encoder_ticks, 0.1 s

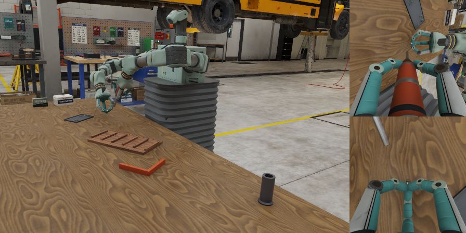R joints 68 52 -84 109 -98 62 -107, 448 -125 41, 0 62 -78, 74 -53 -42, 0, tips 0 -8 132, 7 4 132, -6 4 131. L joints 102 39 -106 119 -86 45 -4, 432 12 176, 1 -65 -76, 44 -68 58, 25, tips 0 21 145, 18 -10 145, -18 -10 145. Torso joints 293. Base. Camera 1074 1505 502, -54 -80 -27, -83 55 4
2821,2642,1095,3291,931,2751,831,0,0,-8,132,7,4,132,-6,4,131,3211,2493,840,3397,1068,2564,2004,25,0,21,145,18,-10,145,-18,-10,145,293,0,0,2048

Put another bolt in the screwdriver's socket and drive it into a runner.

2791,2655,1110,3301,970,2714,671,0,0,-7,131,4,2,130,-4,3,130,3182,2436,831,3387,1008,2510,2089,11,0,-4,131,-19,10,114,20,6,114,293,0,0,2048
